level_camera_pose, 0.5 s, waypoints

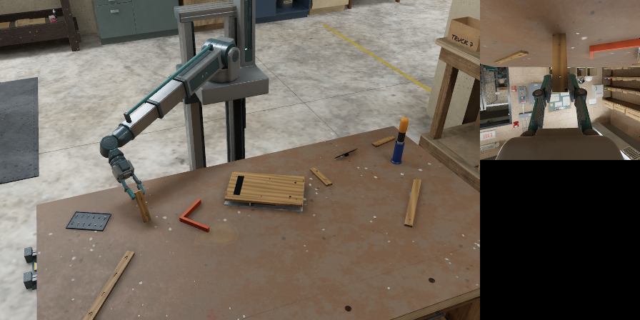R -413 1101 1397, 54 50 -68, 78 1 63, 29. Base. Camera 1209, -1 56 83, 100 2 0
R397775599554550432578501563029 B500500500

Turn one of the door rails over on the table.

R391783607524592470577501563020
